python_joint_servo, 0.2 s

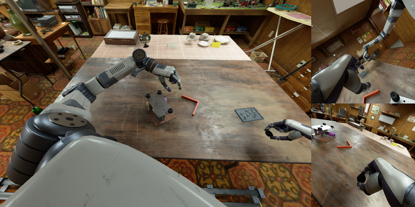R joints 42 46 -29 64 100 -77 -45, 596 -329 111, -16 36 -92, 68 71 16, 12, tips 16 28 124, 16 65 125, 7 45 62, -10 43 56, -22 42 51. L joints 36 54 -30 101 127 -66 -62, 492 169 246, 3 -59 -81, -9 80 -59, 29, tips 15 -16 124, 15 -77 125, 6 -44 74, -10 -40 66, -21 -39 60. Torso joints 681. Base. Head 32 52. Camera 113 40 625, 52 33 -79, 53 -85 0
right.servo_j([0.740, 0.804, -0.501, 1.125, 1.743, -1.346, -0.785])
right.gripper.move(0.012)
right.move_thumb(0.016, 0.028, 0.124)
right.move_index(0.016, 0.065, 0.125)
right.move_middle(0.007, 0.045, 0.062)
right.move_ring(-0.010, 0.043, 0.056)
right.move_little(-0.022, 0.042, 0.051)
left.servo_j([0.634, 0.948, -0.530, 1.757, 2.213, -1.146, -1.086])
left.gripper.move(0.029)
left.move_thumb(0.015, -0.016, 0.124)
left.move_index(0.015, -0.077, 0.125)
left.move_middle(0.006, -0.044, 0.074)
left.move_ring(-0.010, -0.040, 0.066)
left.move_little(-0.021, -0.039, 0.060)
torso.move(0.681)
base.move(0.000, 0.000, 0.000)
head.move(0.564, 0.912)

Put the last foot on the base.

right.servo_j([0.690, 0.813, -0.446, 1.217, 1.846, -1.350, -0.627])
right.gripper.move(0.000)
right.move_thumb(0.017, 0.043, 0.120)
right.move_index(0.018, 0.051, 0.120)
right.move_middle(0.007, 0.044, 0.063)
right.move_little(-0.021, 0.041, 0.052)
left.servo_j([0.552, 0.917, -0.480, 1.830, 2.312, -1.072, -1.136])
left.move_index(0.015, -0.076, 0.125)
